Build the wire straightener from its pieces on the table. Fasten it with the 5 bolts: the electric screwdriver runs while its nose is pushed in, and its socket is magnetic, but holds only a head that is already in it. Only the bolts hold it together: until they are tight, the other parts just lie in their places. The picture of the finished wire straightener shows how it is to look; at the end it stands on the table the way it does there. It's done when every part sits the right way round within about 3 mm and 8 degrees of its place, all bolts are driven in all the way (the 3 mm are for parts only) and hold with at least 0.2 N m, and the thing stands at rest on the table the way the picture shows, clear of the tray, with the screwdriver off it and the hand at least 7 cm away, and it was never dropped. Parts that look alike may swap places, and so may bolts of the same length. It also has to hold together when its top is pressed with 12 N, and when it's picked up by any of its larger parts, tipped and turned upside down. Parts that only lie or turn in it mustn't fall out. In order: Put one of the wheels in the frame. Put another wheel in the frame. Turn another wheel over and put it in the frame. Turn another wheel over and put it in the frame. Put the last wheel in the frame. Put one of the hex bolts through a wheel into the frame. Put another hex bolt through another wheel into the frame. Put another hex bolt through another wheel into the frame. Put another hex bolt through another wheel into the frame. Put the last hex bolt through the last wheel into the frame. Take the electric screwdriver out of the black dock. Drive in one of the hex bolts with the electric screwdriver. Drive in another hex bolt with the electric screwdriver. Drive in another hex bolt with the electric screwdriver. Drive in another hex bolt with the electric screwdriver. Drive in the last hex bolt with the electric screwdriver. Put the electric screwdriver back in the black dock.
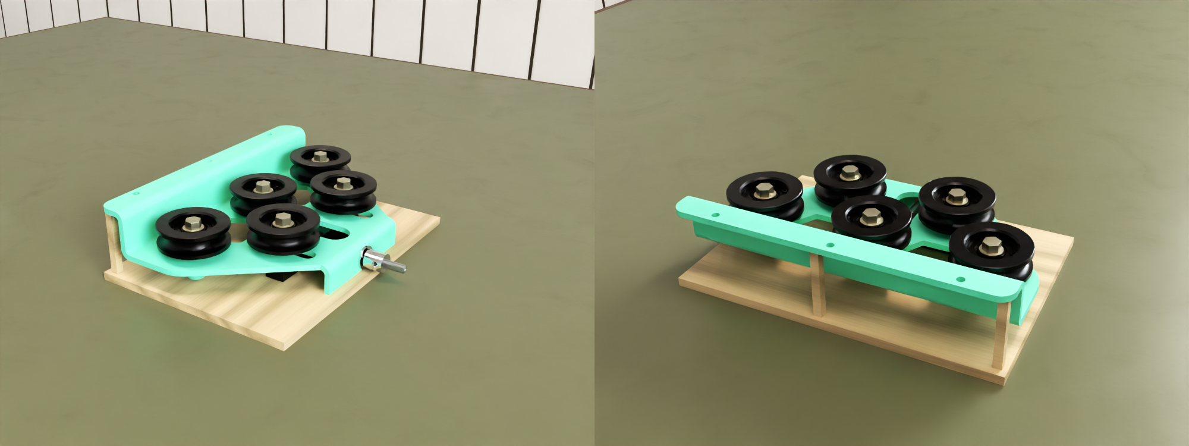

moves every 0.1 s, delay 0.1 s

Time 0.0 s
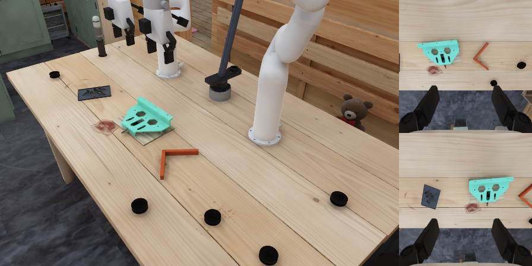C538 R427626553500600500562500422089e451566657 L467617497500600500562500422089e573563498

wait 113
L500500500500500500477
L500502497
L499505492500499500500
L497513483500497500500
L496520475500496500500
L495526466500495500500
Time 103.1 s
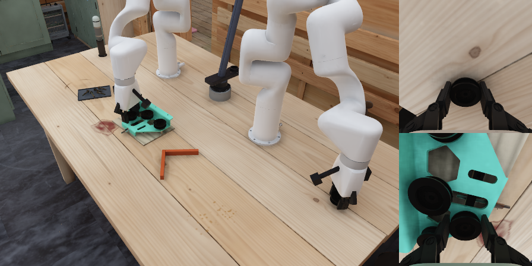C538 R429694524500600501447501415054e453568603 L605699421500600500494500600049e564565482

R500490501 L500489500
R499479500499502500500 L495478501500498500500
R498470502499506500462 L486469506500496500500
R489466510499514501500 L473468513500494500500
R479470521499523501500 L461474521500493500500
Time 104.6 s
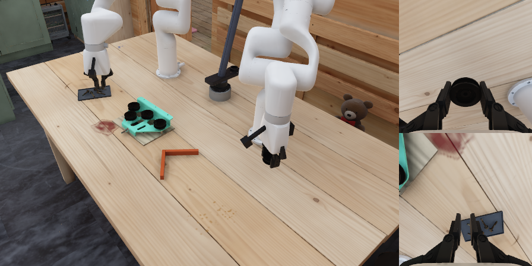C538 R391679562496600492400496502016e453562632 L552681449501600500468501595049e578573540

R463502538497525499500 L451499528501495502500
R462503538497525499500 L448497528501495502500
R466506533497522499500 L448497528501495501500
R473511525498517499500 L450497527501495501500
R482516517499511500500 L449498527501494502500e498486476
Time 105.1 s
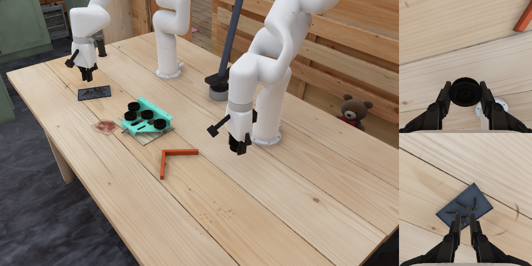C538 R372681581494599488410500543016e451562633 L527680464502600500459501591049e588576540

R491515507 L450498526501494502500
R498512502500501500500 L449498527501495501500
L449496526501495501500
L448496527501495501500
R500500499 L447497528500495501500
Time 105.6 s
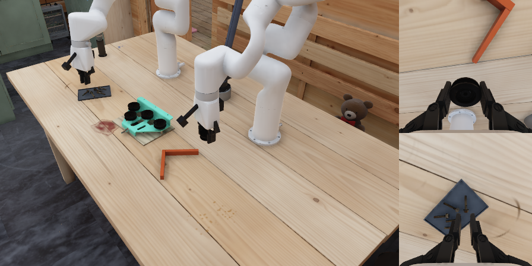C538 R369686584494599488413500549016e447563627 L504679476501600500450501587049e582568527

L448498528500494501500
L450497526501494501500
L449497527501495501500
L450498527500495501500
L450499528500494501500
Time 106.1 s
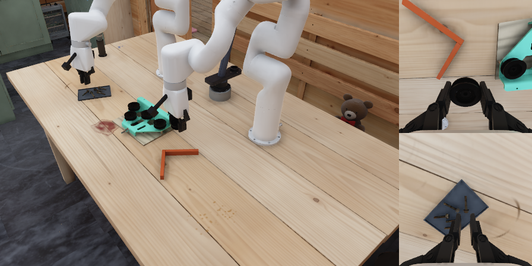C538 R369686584493599488413500549016e447563627 L476678492501600500441501581049e565562516

L449499527500494501500
L451499526500495501500
L452498526500495501500
L458503523501495501500
L466510518500496500500
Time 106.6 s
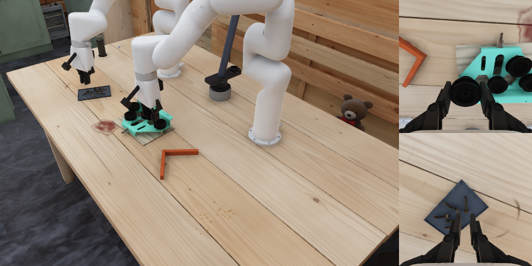C538 R369686584493599488413500549016e447563627 L453678504500600500434500575049e544564501

L479515511500498500500
L489514505
L497511501
hold
hold
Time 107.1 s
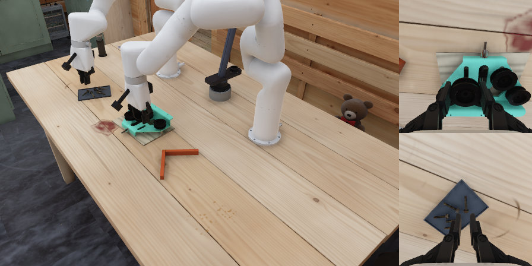C538 R369686584493599488413500549016e447563627 L443684510500600500431500572049e531569494

hold
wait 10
L500500500
L500505500
L499510501
L499516502
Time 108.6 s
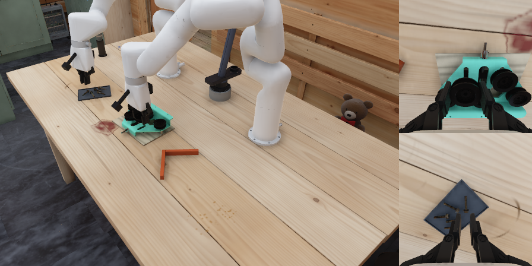C538 R369686584493599488413500549016e447563627 L442685510500600500431500572049e531569493

L499516503
L500513502
L500508500
L499504500
hold
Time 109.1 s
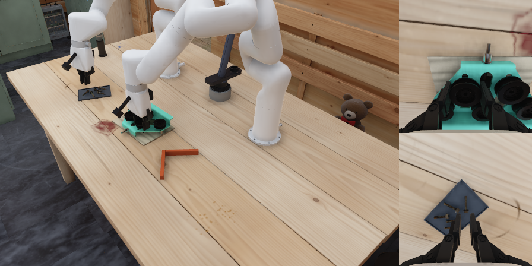C538 R369686584493599488413500549016e447563627 L442692510500600500431500572049e527571492

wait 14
L501501500
L501501499
L502501499
hold
L503501499
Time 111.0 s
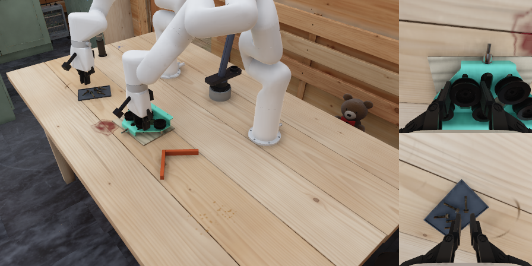C538 R369686584493599488413500549016e447563627 L442692510500600500431500572049e527571492

L502501498
L502501498
hold
L503502498
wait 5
Le499499507
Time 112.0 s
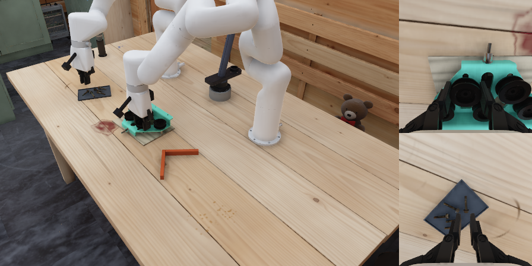C538 R369686584493599488413500549016e447563627 L443692510499600500431499573049e527571492

hold
hold
hold
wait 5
L502502497499503499500
L502502498499510499500
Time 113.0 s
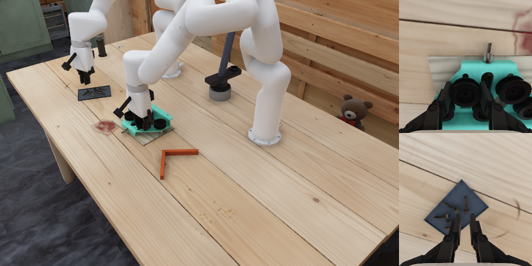C538 R369686584493599488413500549016e447563627 L443692510499600500432499573049e527571493

L501502498500516499500
L500502498500519499500
L500502498500519500500
L500501498500519500500
L500501498500519500500
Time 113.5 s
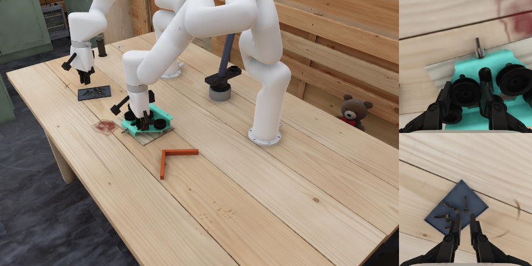C538 R369686584493599488413500549016e447563627 L443693510500600500456500590049e527571492

L500501498499519500500
L500500499499519500500
L501500499500519500500
L500501498500519500500
L500499500500500500500
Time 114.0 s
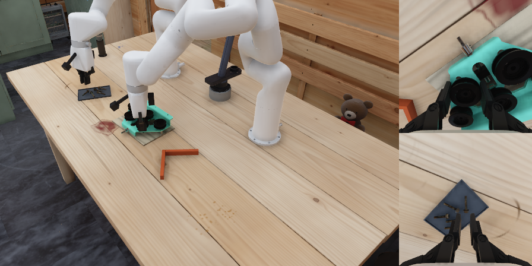C538 R369686584493599488413500549016e447563627 L442693510500600500488500599049e526572490

hold
hold
hold
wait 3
L501500500500497500500
L501501500500494500500
